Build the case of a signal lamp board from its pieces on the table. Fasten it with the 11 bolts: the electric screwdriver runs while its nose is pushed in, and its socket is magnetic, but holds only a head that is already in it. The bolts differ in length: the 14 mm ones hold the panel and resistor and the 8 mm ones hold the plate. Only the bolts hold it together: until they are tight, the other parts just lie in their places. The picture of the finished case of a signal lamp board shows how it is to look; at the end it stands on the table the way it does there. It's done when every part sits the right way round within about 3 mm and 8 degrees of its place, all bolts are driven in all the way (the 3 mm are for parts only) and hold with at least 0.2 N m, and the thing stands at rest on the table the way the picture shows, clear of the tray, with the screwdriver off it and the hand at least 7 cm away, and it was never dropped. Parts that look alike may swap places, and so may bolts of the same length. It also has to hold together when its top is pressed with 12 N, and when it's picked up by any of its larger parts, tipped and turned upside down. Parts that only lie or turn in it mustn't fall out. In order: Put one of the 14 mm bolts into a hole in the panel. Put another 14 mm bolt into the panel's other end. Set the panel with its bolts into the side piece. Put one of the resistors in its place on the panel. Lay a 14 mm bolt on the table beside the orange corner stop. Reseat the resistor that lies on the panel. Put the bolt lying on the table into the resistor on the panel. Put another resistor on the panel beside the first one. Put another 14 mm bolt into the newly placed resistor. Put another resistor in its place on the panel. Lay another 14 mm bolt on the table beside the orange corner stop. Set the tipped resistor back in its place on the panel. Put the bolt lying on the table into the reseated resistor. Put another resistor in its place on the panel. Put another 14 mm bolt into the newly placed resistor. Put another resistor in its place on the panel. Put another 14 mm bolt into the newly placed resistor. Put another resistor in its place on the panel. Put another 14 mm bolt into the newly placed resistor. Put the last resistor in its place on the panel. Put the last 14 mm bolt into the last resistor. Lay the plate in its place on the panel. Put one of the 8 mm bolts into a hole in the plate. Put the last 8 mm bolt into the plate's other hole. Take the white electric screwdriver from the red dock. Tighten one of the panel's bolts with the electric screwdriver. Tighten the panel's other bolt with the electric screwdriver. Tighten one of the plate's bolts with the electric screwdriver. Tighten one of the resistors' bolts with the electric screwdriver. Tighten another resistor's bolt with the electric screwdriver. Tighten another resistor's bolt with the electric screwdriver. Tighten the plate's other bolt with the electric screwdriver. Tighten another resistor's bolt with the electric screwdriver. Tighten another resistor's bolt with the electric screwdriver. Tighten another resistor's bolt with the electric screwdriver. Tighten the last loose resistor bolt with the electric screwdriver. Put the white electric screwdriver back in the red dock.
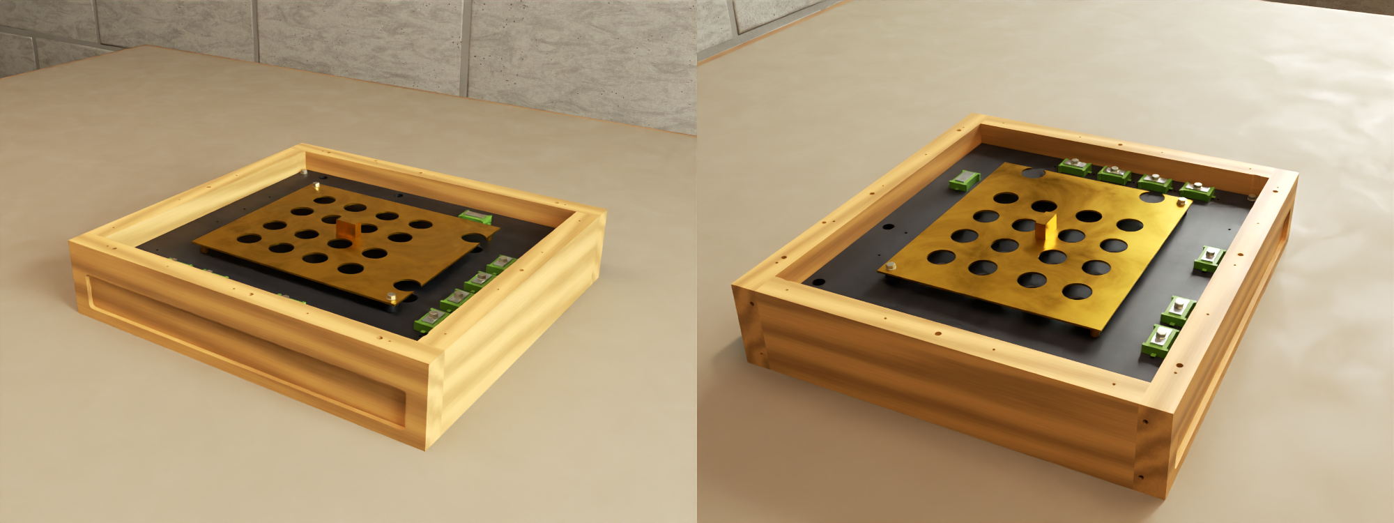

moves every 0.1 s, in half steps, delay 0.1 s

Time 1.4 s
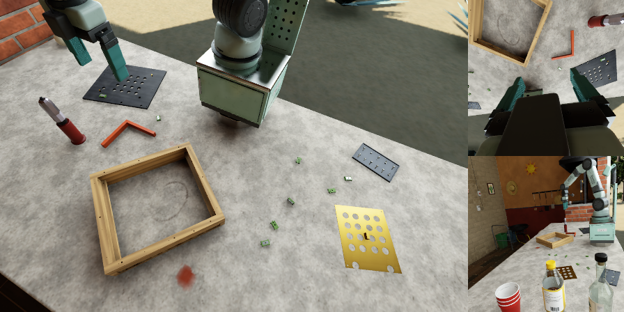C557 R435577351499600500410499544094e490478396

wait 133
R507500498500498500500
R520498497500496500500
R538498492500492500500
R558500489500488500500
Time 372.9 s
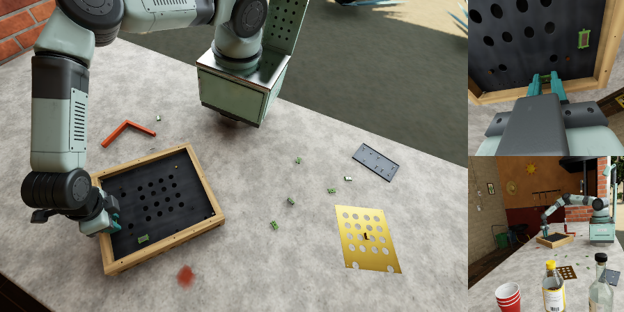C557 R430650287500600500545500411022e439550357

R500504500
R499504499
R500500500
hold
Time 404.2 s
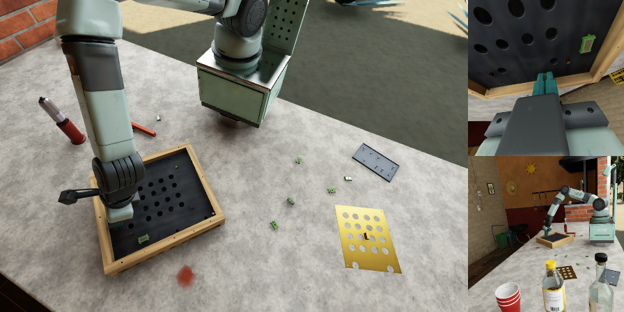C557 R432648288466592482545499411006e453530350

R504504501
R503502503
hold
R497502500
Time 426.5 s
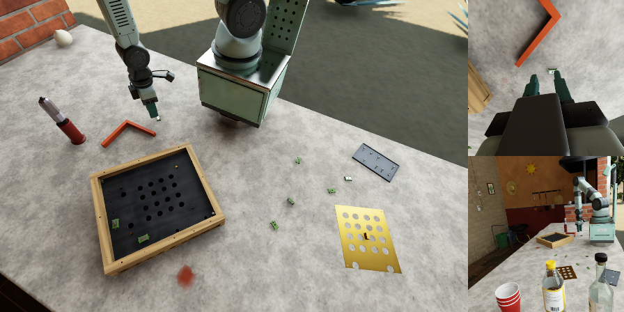C557 R436649390498600500455499589033e442509389

R502524510499510499500
R501514504
R501506501
R500502500
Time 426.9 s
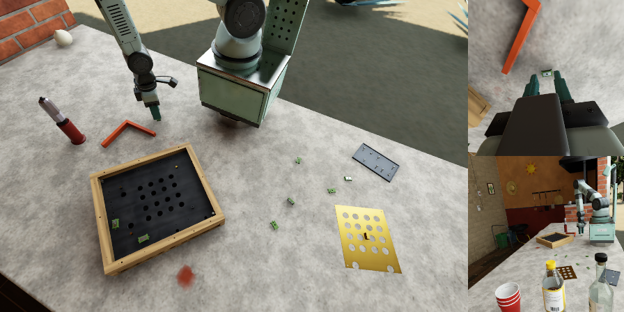C557 R436655393500600500466500594033e436515392

hold
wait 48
R501504501500502500500
R501508501
R500510503
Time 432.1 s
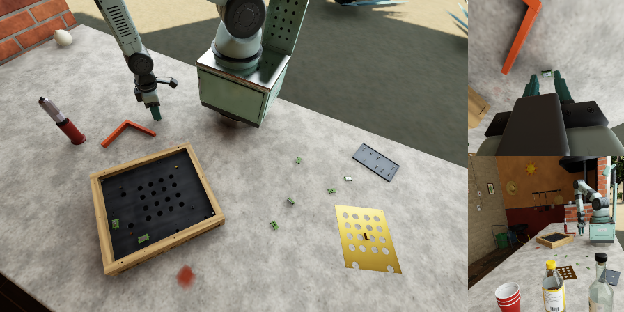C557 R437656393500600500466500594033e436516392

R500510503
R501510501
R500510500500502500500
R500508500
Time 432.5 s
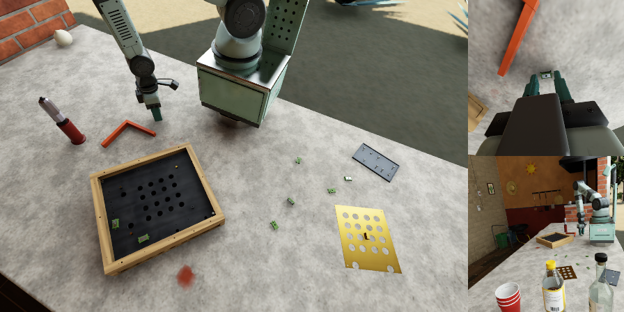C557 R437658394500600500466500594033e435518391

R500506500
R500506500
R500506500
R500504500
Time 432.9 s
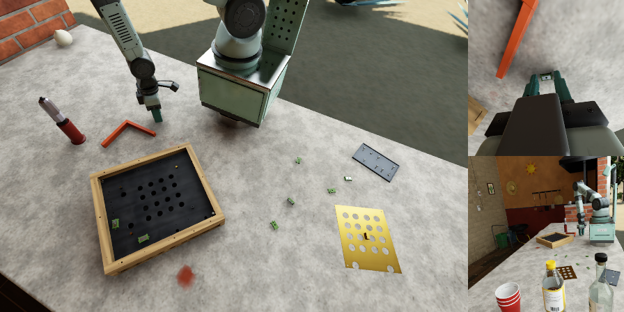C557 R437660394500600500467500594033e434520391

R500504500
R500506500
R500506500
R500504500
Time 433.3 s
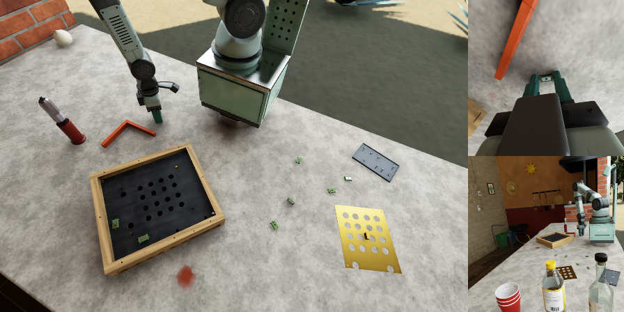C557 R437661394500600500467500594033e433521390

R500504500
R500506500
R500500500
hold
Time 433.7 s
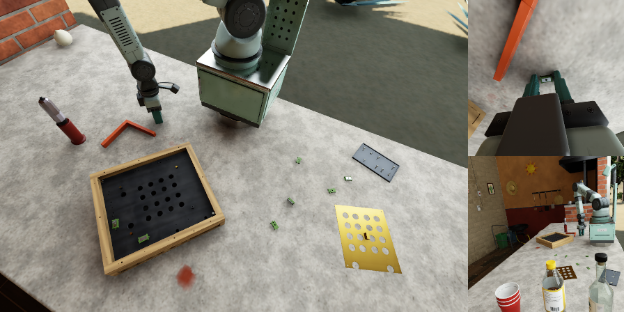C557 R437661394500600500467500594033e433521390

hold
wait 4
R500498500
R500496500500500500494
R500496500
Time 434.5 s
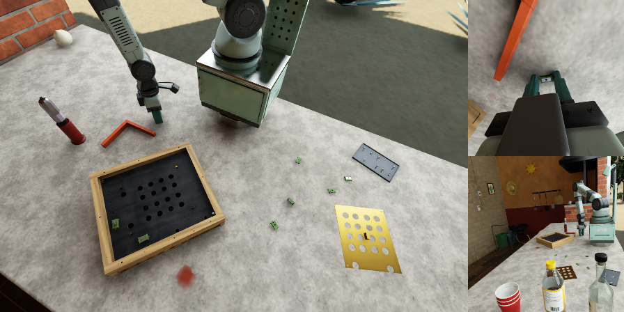C557 R437661394500600500467500594033e433521390

hold
R500500500500500500494
hold
R500500500500500500494
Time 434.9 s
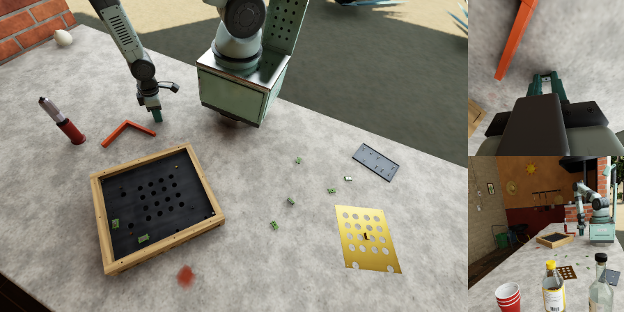C557 R437661394500600500467500594023e433521390

hold
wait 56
R500492500
R501478501
R500458500
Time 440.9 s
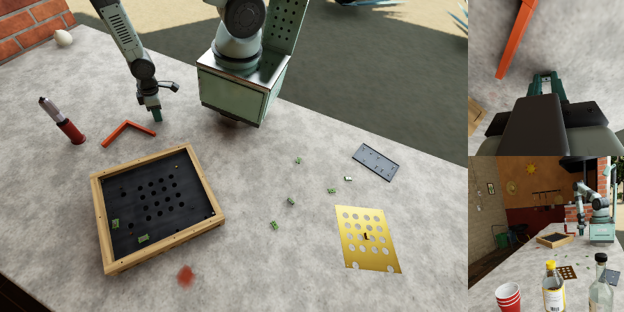C557 R437659394500600500467500594022e434520391

R497438497499500501500
R496420493497498503500
R493408487496494504500
R486402480493492510500
